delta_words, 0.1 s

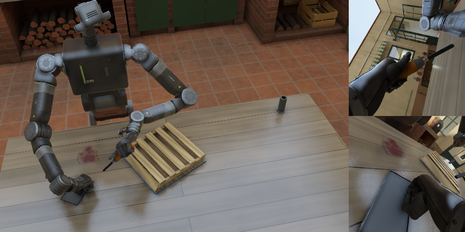R -494 1417 1007, 2 100 4, 52 -5 85, 3, tips 17 34 106, 18 60 108, 6 44 74, -10 41 66, -22 39 59. L -257 1212 1004, 23 55 -80, 59 57 57, 0, tips 65 -96 79, 21 -30 70, 6 -28 60, -11 -27 53, -27 -36 65. Base. Camera 1415, -3 68 73, 100 4 0

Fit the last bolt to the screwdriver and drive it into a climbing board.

R down 2t500500500i501500500m500500500r500500500l500500500 L right 0 tipaway 0t499500501i500501497m500498499r500499497l500500498 B500500500
